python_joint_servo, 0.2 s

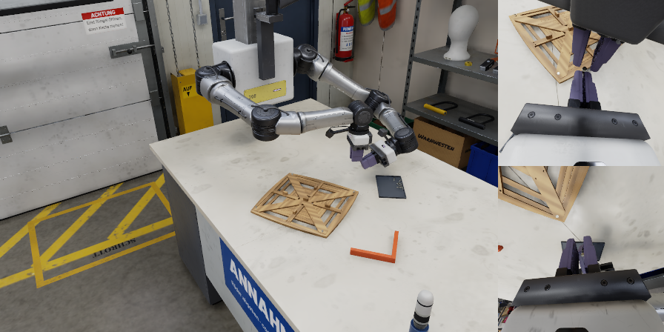R joints 81 -1 -85 69 -100 92 7, 547 102 136, -1 0 -100, -89 45 0, 13. L joints 53 35 -57 73 125 -78 -84, 560 135 103, -26 -88 -39, -96 28 1, 2. Torso joints 263. Base. Camera 1524 -851 896, -77 40 -51, 49 87 -6
right.servo_j([1.410, -0.025, -1.480, 1.212, -1.752, 1.606, 0.122])
right.gripper.move(0.013)
left.servo_j([0.934, 0.605, -0.991, 1.280, 2.189, -1.362, -1.464])
left.gripper.move(0.002)
torso.move(0.263)
base.move(0.000, 0.000, 0.000)

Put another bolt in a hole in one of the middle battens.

right.servo_j([1.408, -0.033, -1.482, 1.199, -1.754, 1.601, 0.116])
left.servo_j([0.934, 0.603, -0.991, 1.282, 2.187, -1.360, -1.463])
left.gripper.move(0.000)
